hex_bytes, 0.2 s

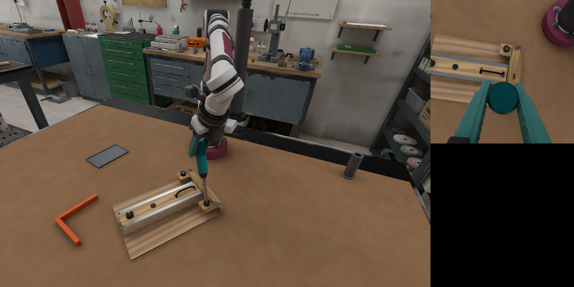R -34 355 503, -24 90 37, 79 -4 61, 34. Camera 599, 2 55 83, 100 -4 0

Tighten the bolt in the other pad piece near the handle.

7E4809814800800800B01
